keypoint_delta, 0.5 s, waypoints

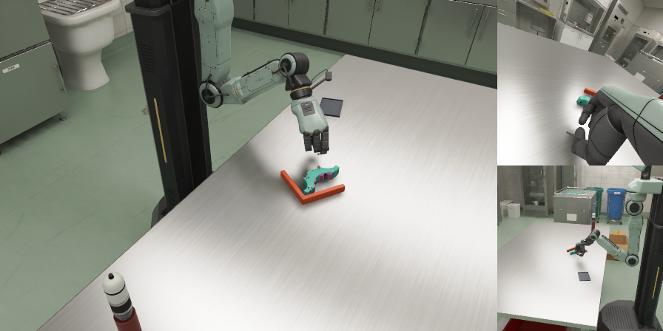R 205 755 1016, 18 98 0, 15 -3 -99, 0, tips 22 43 129, 24 70 130, 8 52 89, -13 48 80. Base. Camera 1542, -1 63 78, 100 1 0

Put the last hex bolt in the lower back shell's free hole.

R496516516502500496499500496t500500500i499500500m500500500r500500500 B500500500
